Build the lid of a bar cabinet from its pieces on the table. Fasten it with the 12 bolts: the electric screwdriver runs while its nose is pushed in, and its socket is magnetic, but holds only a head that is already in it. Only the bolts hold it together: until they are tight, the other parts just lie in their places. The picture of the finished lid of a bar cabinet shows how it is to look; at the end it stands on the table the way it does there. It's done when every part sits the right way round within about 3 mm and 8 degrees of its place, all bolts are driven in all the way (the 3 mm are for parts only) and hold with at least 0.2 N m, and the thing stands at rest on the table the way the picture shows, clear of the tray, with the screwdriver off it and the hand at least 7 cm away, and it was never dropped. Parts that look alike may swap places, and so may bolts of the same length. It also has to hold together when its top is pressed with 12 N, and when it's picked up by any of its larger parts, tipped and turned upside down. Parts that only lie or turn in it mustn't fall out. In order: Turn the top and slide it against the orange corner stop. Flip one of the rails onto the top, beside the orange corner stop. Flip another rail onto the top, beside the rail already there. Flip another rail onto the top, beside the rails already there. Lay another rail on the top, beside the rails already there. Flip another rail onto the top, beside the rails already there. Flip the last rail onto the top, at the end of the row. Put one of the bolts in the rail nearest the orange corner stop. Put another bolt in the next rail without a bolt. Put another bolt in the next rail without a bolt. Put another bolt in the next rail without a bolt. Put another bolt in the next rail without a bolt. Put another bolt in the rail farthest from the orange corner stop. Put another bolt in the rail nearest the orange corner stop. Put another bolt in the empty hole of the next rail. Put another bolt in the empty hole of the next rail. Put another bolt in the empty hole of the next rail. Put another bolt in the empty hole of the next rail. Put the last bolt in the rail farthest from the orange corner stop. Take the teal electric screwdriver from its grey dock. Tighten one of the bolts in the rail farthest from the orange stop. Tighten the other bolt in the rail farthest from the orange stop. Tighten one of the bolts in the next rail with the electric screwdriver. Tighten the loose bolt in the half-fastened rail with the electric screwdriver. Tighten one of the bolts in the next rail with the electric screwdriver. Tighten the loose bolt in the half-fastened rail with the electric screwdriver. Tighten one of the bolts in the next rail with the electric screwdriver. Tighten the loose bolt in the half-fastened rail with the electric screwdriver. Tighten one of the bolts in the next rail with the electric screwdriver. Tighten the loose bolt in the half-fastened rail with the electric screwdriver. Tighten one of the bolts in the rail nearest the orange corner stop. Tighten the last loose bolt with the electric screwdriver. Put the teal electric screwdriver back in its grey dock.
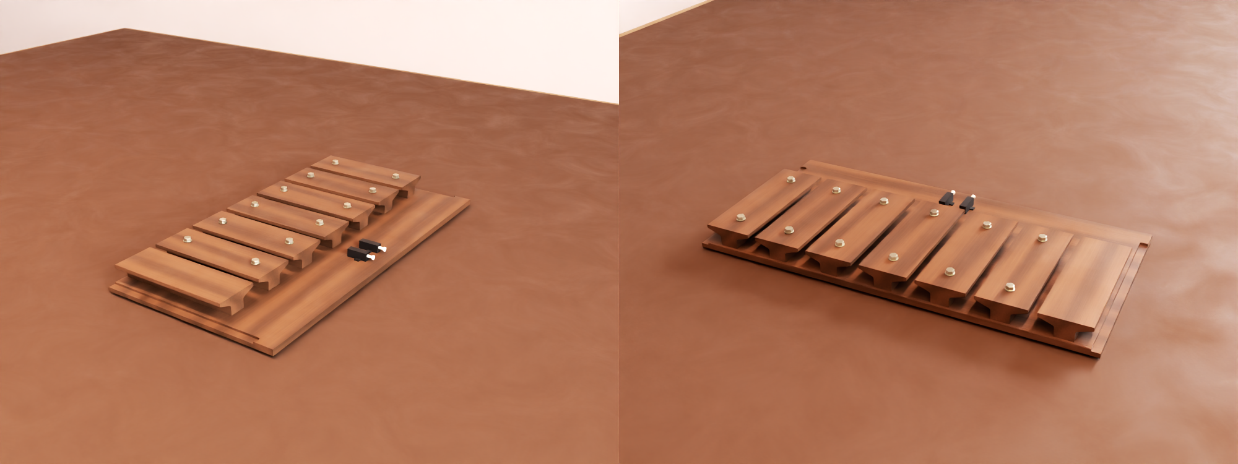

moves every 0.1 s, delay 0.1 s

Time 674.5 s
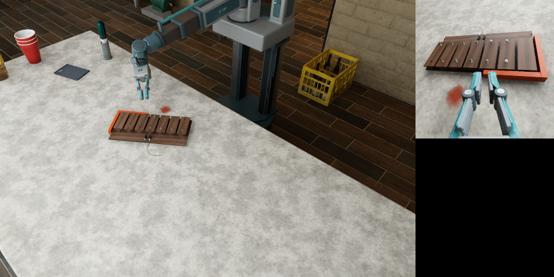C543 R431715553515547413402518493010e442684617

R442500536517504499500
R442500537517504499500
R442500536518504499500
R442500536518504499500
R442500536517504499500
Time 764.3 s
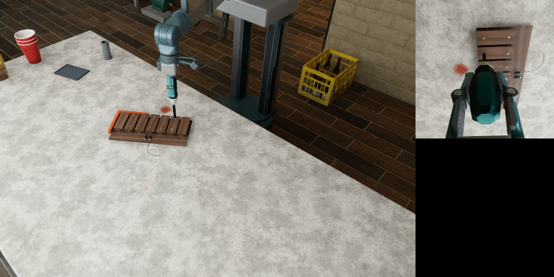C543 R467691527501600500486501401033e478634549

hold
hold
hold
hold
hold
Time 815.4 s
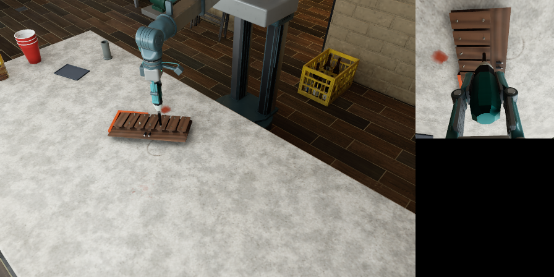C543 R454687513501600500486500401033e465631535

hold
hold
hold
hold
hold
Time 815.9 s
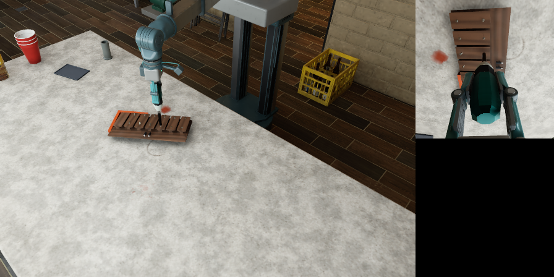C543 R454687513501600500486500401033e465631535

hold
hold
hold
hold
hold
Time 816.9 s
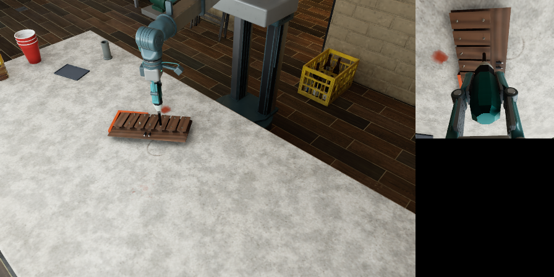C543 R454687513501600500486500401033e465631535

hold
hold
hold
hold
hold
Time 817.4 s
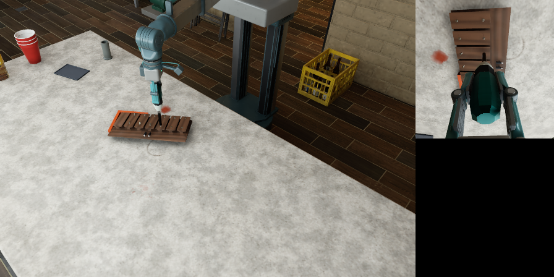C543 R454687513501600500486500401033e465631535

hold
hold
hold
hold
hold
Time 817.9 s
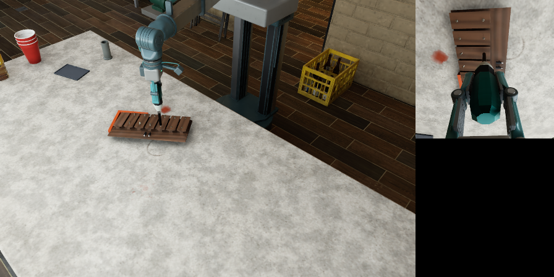C543 R454687513501600500486500401033e465631535

hold
hold
hold
hold
hold
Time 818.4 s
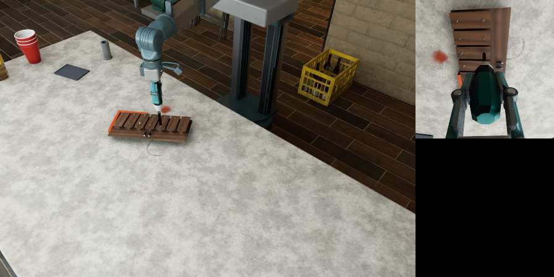C543 R454687513501600500486500401033e465631535

hold
hold
hold
hold
hold
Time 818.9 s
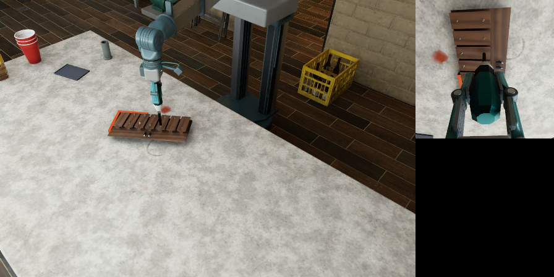C543 R454687513501600500486500401033e465631535

hold
hold
hold
hold
hold
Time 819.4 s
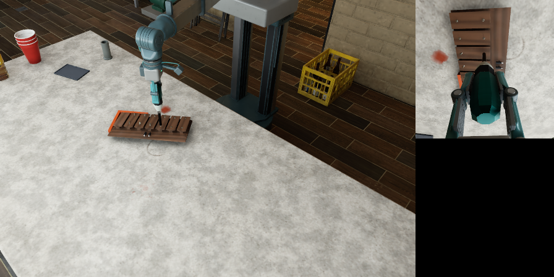C543 R454687513501600500486500401033e465631535

hold
hold
hold
hold
hold
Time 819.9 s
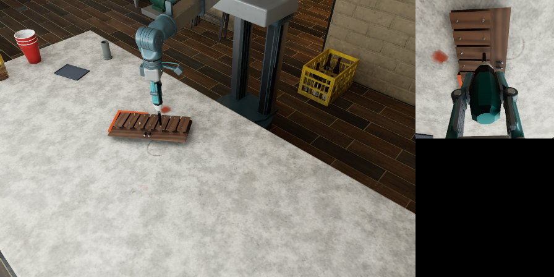C543 R454687513501600500486500401033e465631535

hold
hold
hold
hold
hold
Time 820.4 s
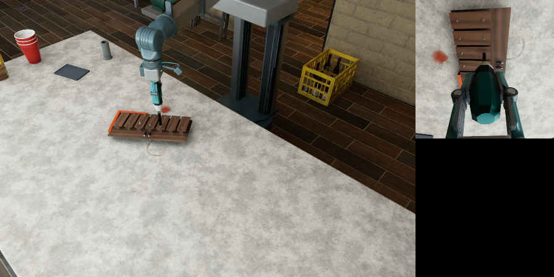C543 R454687513501600500486500401033e465631535

hold
hold
hold
hold
hold
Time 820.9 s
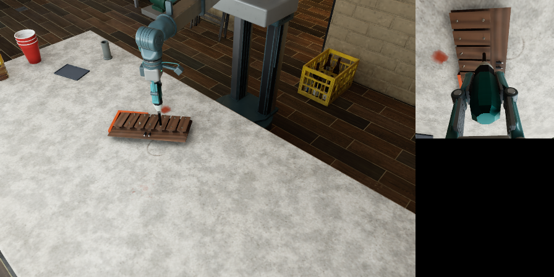C543 R454687513501600500486500401033e465631535

hold
hold
hold
hold
hold
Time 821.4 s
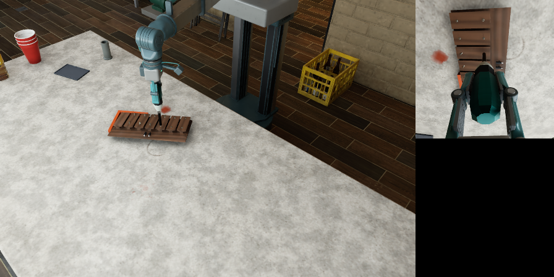C543 R454687513501600500486500401033e465631535

hold
hold
hold
hold
hold
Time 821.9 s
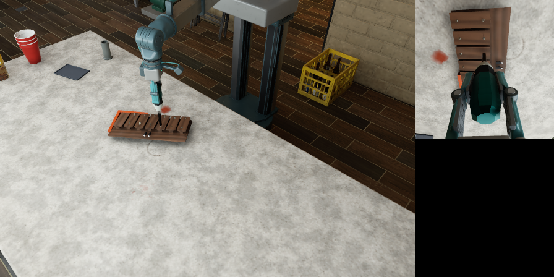C543 R454687513501600500486500401033e465631535

hold
hold
hold
hold
hold
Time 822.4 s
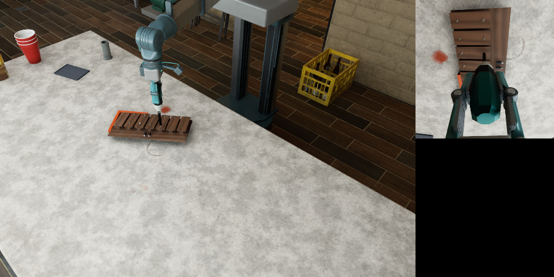C543 R454687513501600500486500401033e465631535

hold
hold
hold
hold
hold
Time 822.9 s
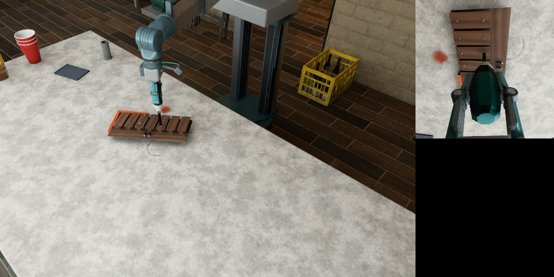C543 R454687513501600500486500401033e465631535

hold
hold
hold
hold
hold
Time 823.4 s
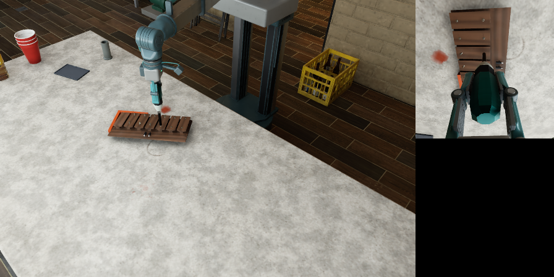C543 R454687513501600500486500401033e465631535

hold
hold
hold
hold
hold
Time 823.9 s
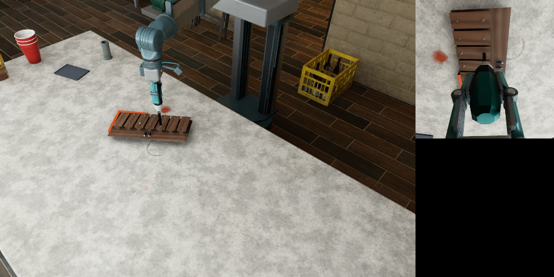C543 R454687513501600500486500401033e465631535

hold
hold
hold
hold
hold
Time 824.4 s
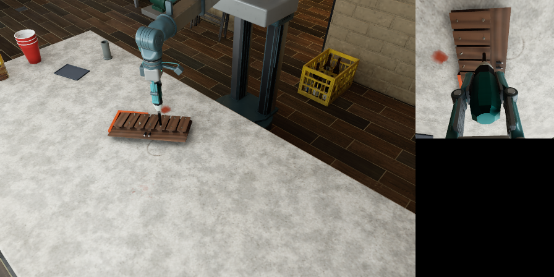C543 R454687513501600500486500401033e465631535

hold
hold
hold
hold
hold
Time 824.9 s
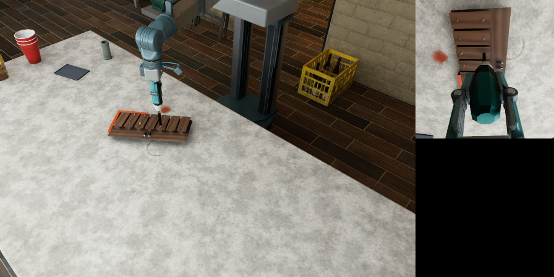C543 R454687513501600500486500401033e465631535

hold
hold
hold
hold
hold
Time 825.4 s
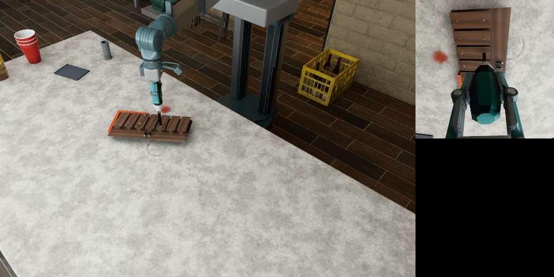C543 R454687513501600500486500401033e465631535

hold
hold
hold
hold
hold
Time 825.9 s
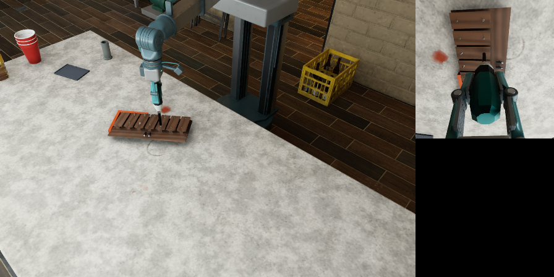C543 R454687513501600500486500401033e465631535

hold
hold
hold
hold
hold
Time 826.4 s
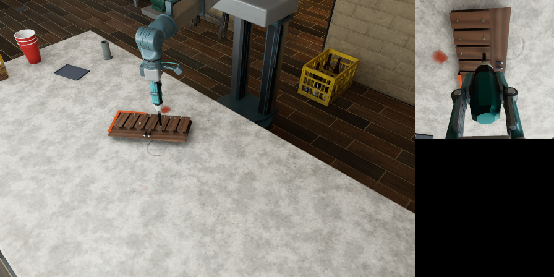C543 R454687513501600500486500401033e465631535

hold
hold
hold
hold
hold
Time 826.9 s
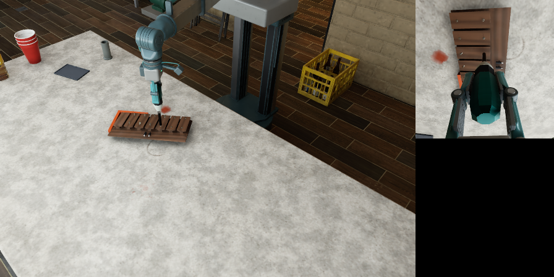C543 R454687513501600500486500401033e465631535

hold
hold
hold
hold
hold
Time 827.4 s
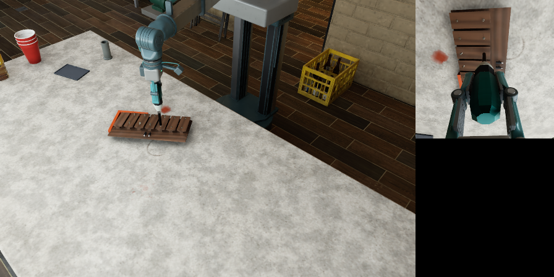C543 R454687513501600500486500401033e465631535

hold
hold
hold
hold
hold
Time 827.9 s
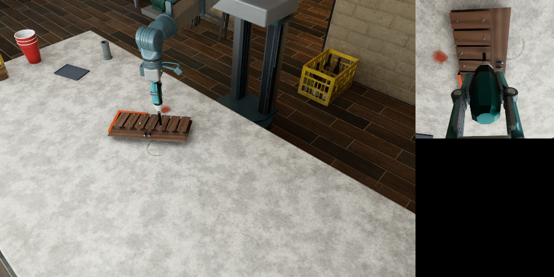C543 R454687513501600500486500401033e465631535

hold
hold
hold
hold
hold
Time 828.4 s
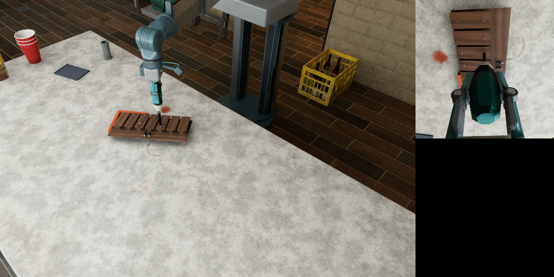C543 R454687513501600500486500401033e465631535

hold
hold
hold
hold
hold
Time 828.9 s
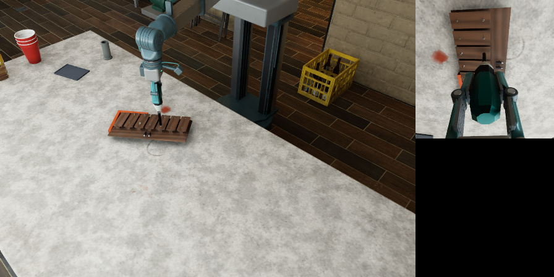C543 R454687513501600500486500401033e465631535

hold
hold
hold
hold
hold
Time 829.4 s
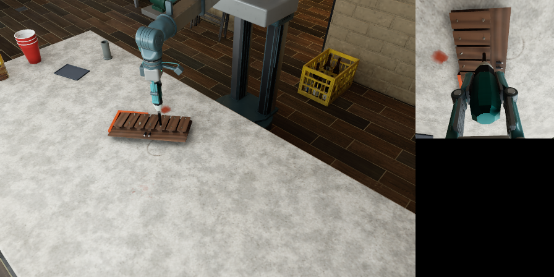C543 R454687513501600500486500401033e465631535

hold
hold
hold
hold
hold
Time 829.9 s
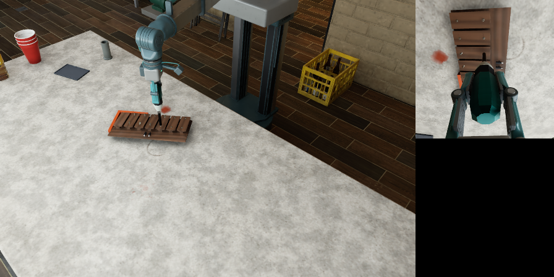C543 R454687513501600500486500401033e465631535

hold
hold
hold
hold
hold
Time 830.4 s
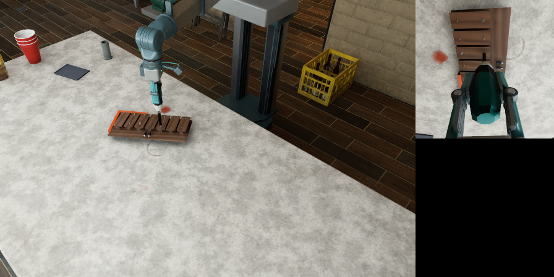C543 R454687513501600500486500401033e465631535

hold
hold
hold
hold
hold
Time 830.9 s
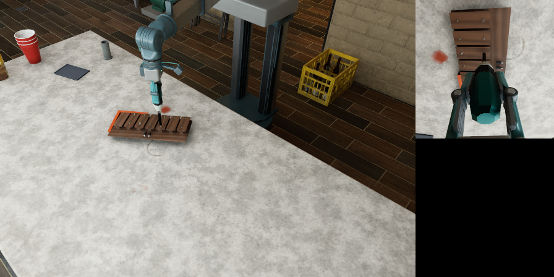C543 R454687513501600500486500401033e465631535

hold
hold
hold
hold
hold
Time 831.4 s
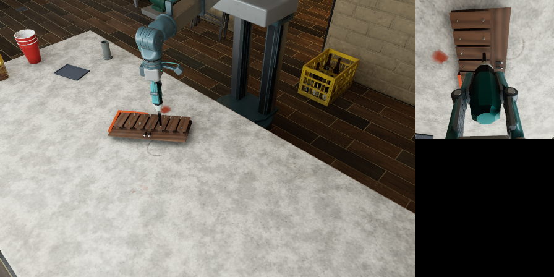C543 R454687513501600500486500401033e465631535

hold
hold
hold
hold
hold
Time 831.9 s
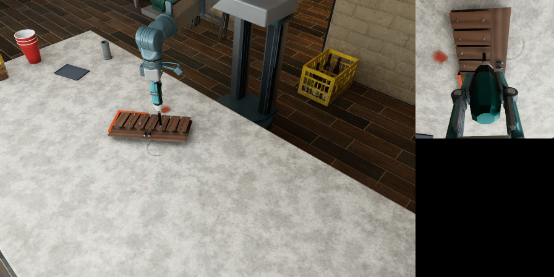C543 R454687513501600500486500401033e465631535

hold
hold
hold
hold
hold
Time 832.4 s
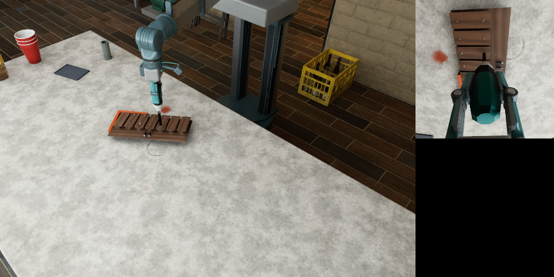C543 R454687513501600500486500401033e465631535

hold
hold
hold
hold
hold
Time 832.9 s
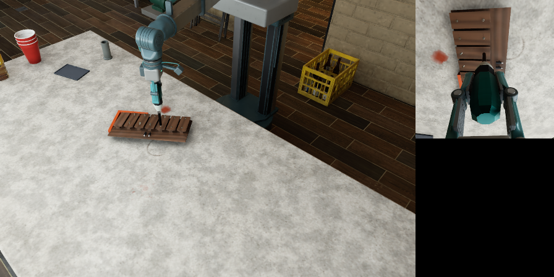C543 R454687513501600500486500401033e465631535

hold
hold
hold
hold
hold
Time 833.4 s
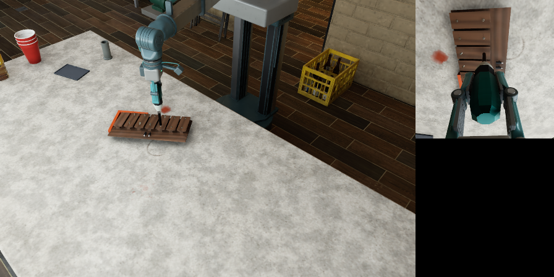C543 R454687513501600500486500401033e465631535

hold
hold
hold
hold
hold
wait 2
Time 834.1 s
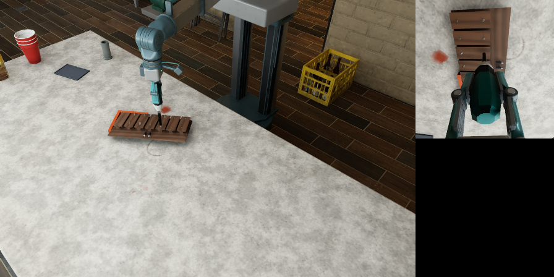C543 R454687513501600500486500401033e465631535

hold
hold
hold
hold
hold
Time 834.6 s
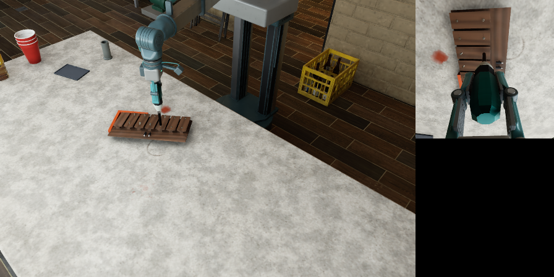C543 R454687513501600500486500401033e465631535

hold
hold
hold
hold
hold
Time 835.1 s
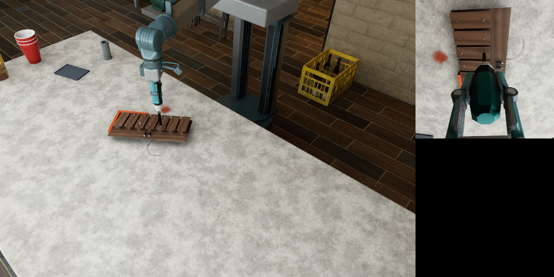C543 R454687513501600500486500401033e465631535

hold
hold
hold
hold
hold
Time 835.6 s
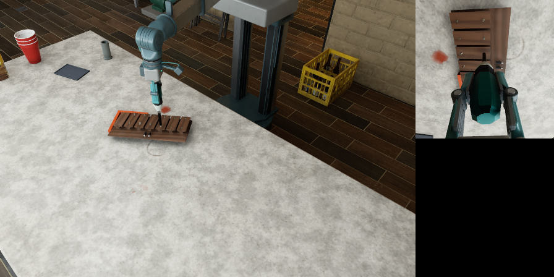C543 R454687513501600500486500401033e465631535

hold
hold
hold
hold
hold
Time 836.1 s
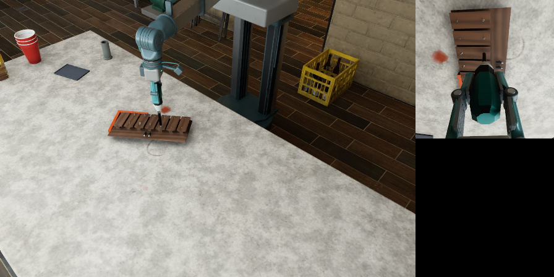C543 R454687513501600500486500401033e465631535

hold
hold
hold
hold
hold
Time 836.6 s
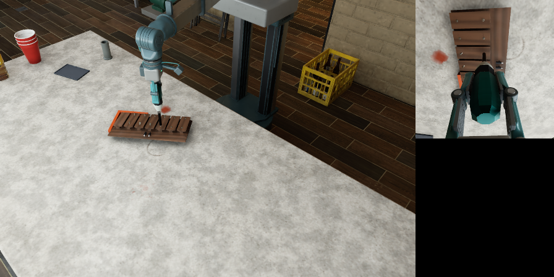C543 R454687513501600500486500401033e465631535

hold
hold
hold
hold
hold
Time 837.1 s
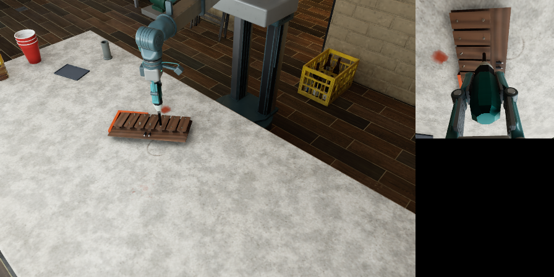C543 R454687513501600500486500401033e465631535

hold
hold
hold
hold
hold
